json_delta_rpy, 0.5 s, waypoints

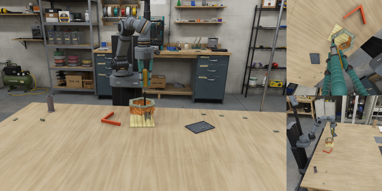R 539 204 265, 0 3 -100, -15 -99 -3, 30. Base. Camera 1678 296 595, -94 -8 -33, -9 100 0

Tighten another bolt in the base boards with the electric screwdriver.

{"arm": {"position": {"x": 0.8, "y": 0.1, "z": -5.6}, "rotation": {"roll": 0.0, "pitch": 0.1, "yaw": -0.5}, "grip": 0.16}, "base": {"forward": 0.0, "left": 0.1, "turn_left": 0.0}}
